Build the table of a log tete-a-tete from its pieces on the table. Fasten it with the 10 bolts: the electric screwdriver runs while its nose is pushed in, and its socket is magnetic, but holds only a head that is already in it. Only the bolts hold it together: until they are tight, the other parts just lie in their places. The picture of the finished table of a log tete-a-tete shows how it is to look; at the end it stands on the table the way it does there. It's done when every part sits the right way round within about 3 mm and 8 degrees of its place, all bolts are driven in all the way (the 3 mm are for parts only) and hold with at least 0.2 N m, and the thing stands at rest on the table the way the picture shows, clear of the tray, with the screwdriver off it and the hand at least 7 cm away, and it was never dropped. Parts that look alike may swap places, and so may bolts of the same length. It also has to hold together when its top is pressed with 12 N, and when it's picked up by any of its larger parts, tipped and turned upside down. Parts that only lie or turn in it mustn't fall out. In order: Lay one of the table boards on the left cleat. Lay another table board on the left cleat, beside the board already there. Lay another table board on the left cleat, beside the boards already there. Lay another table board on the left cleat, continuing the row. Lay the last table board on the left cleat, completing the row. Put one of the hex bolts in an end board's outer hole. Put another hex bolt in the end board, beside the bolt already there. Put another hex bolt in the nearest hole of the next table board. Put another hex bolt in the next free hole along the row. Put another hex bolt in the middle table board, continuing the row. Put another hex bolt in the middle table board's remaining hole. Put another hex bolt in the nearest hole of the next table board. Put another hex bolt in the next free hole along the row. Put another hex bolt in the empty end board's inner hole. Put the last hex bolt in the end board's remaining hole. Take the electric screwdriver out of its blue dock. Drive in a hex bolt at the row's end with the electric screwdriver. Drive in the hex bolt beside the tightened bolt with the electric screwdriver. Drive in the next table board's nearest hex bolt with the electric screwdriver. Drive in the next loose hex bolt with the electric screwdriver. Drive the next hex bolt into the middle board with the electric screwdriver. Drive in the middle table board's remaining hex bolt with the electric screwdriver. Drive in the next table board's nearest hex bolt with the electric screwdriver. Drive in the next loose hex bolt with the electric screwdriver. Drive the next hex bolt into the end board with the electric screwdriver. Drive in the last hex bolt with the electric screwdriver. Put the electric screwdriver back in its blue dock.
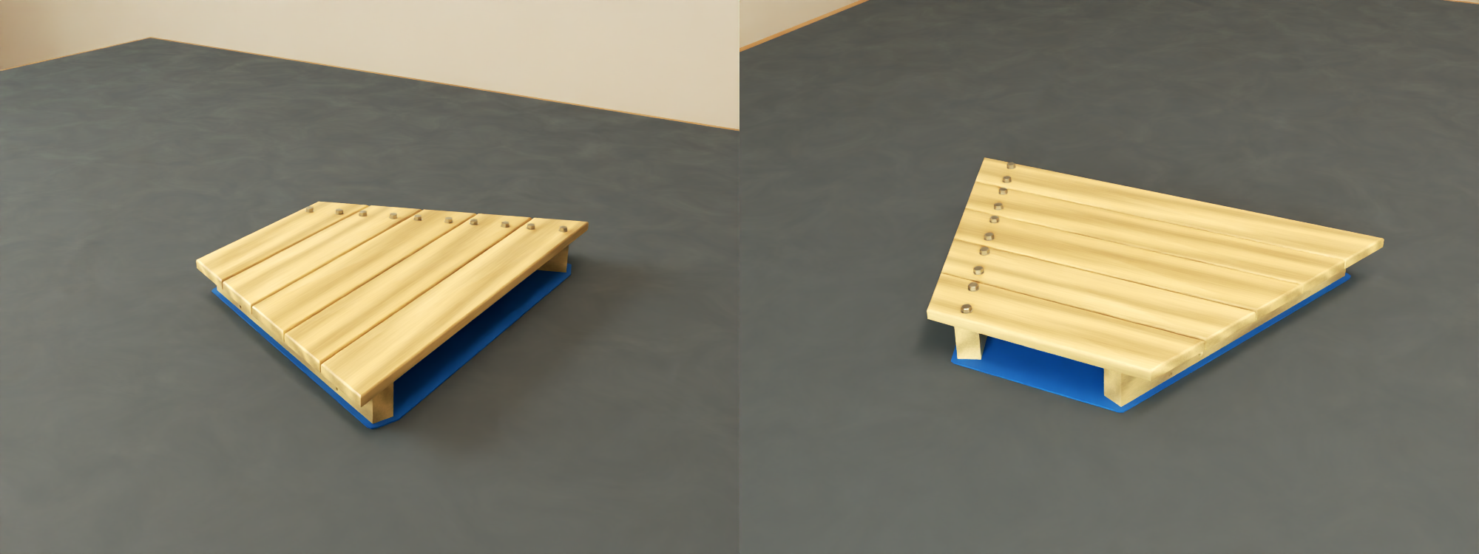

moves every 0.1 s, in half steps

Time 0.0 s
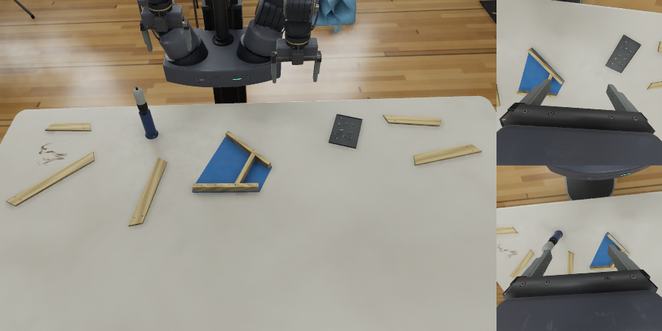C551 R434675504500600500600500501110e390607568 L529688481500600500600500501110e542610556

R499498503 L499498503
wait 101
L504500503500498500460
L513506504500496500460
L528512506500490500460
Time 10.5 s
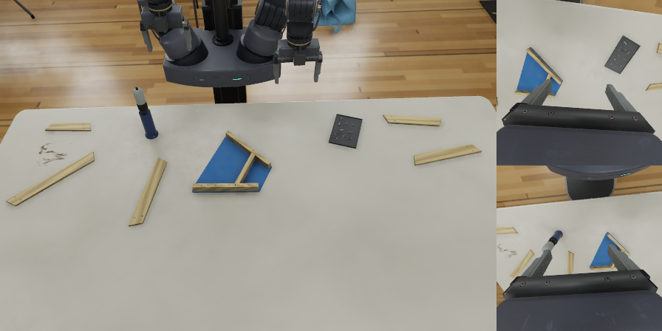C551 R434675504500600500600500501110e390607568 L531690481500600501600500504099e543610556

R501500502 L548520512500482500460
L568530515500474500468
L581542519500468500500
L589546522499466498500
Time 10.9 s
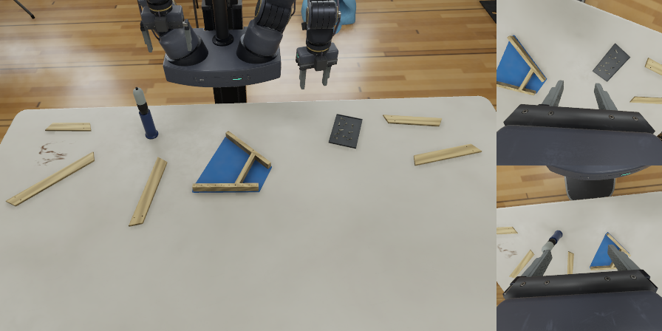C551 R434675504500600500600500501110e390607568 L544696484500600501598500521060e545611557

L592542523499466498500
L592540523500464500500
L594542522498464501500
L594542522499464498500
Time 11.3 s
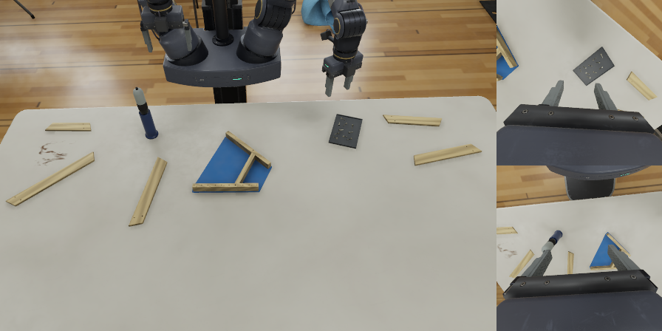C551 R434675504500600500600500501110e390607568 L567707488500600500587500549059e548612556

L594540522499464498500
L591538521500464500500
L594540522500464500500
L595542524499464498500
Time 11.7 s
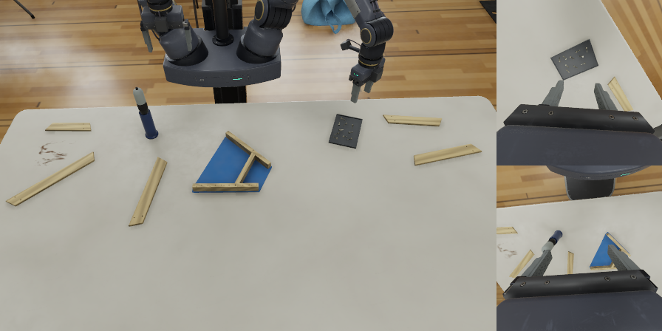C551 R435675504500600500600500501110e390607568 L588716492500600501571500570059e553616551

L593540520499466498500
L593540520499466498500
L593542520499464498500
L592542523500464500500
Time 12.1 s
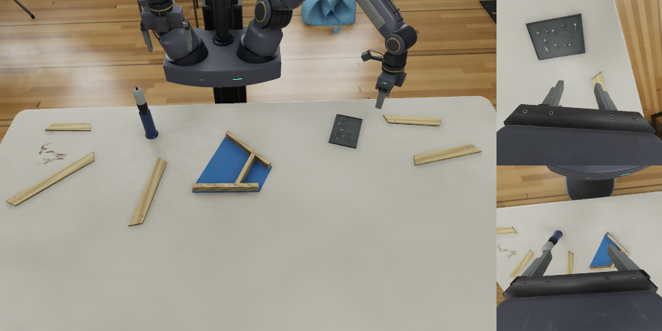C551 R435675504500600500600500501110e390607568 L605724496500600501553499585059e560624544

L593542525500464500500
L591542526499464498500
L588540523499466498500
L582542521499468498500
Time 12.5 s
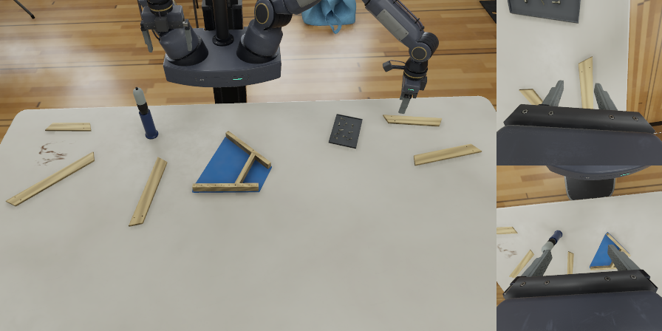C551 R435675504500600500600500501110e390607568 L628735500500600501526499597059e570636539

L570550519499472498500
L549554513499480498500
L529554508499488498500
L513544504
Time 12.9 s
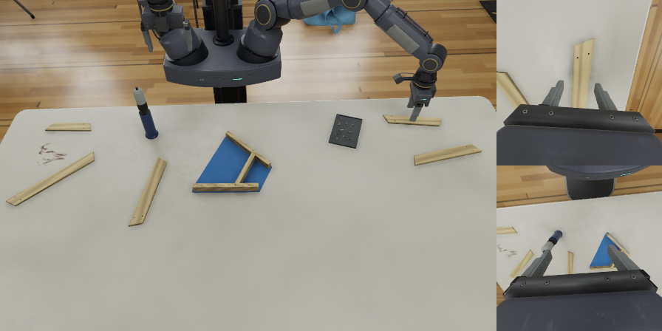C551 R435675504500600500600500501110e390607568 L638746503500600501513499599059e578648536

L504528503500498500500
L498516501
hold
hold
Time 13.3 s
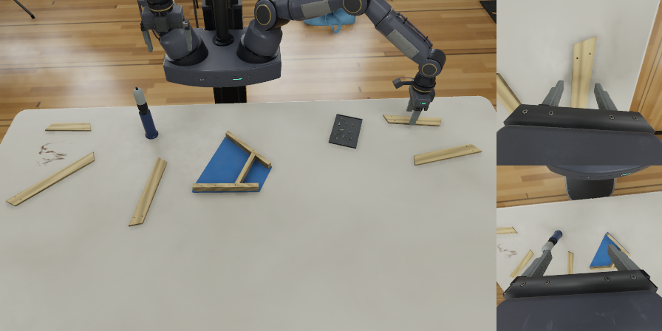C551 R435675504500600500600500501110e390607568 L638750503500600501512499599059e579651535

L498498501
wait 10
L499500503
L500502504
L498506505
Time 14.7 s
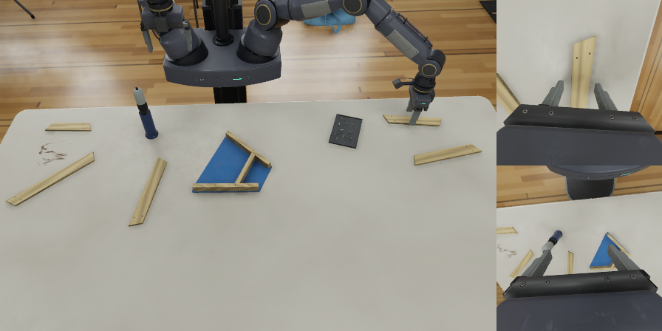C551 R435675504500600500600500501110e390607568 L638750503500600501512499599059e579651535

L498506505499500498500
L498506505
L500506504
L500508504
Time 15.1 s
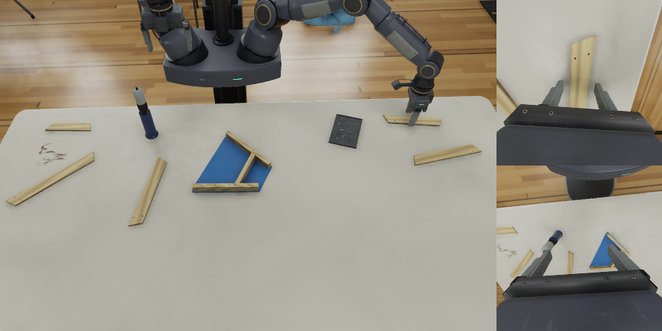C551 R435675504500600500600500501110e390607568 L638752504501600500512500599059e579652535

L499506503
L498506501
L498508501
L498506501
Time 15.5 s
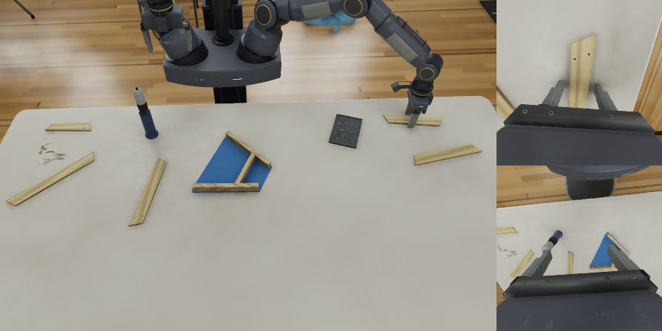C551 R435675504500600500600500501110e390607568 L638754504500600500512499599059e580653535

L498502501
L498500501
L498500501
L499502503
L499504503
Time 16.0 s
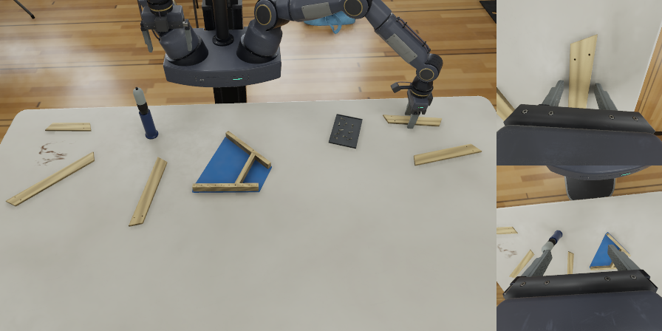C551 R435675504500600500600500501110e390607568 L638755504500600500512500599059e580654535

L498498501
hold
hold
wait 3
L499496503
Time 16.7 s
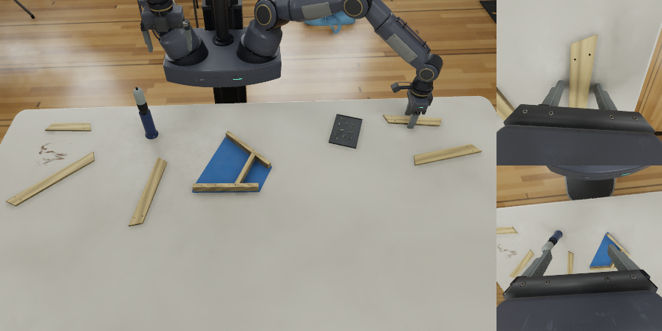C551 R435675504500600500600500501110e390607568 L638755503500600500512500599059e580654535

L499494503
L499492503500498500474
hold
hold
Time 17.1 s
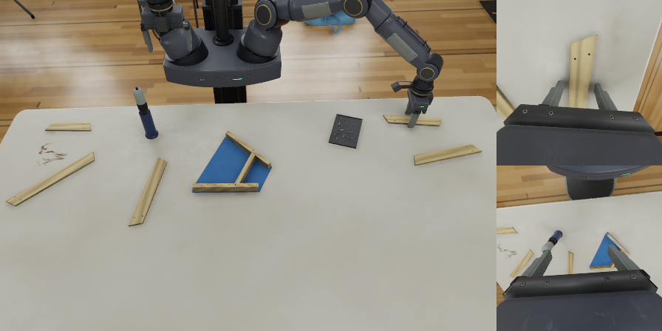C551 R435675504500600500600500501110e390607568 L638754504500600500511500599057e580653535

hold
hold
hold
L498496501
L496490502500500500494
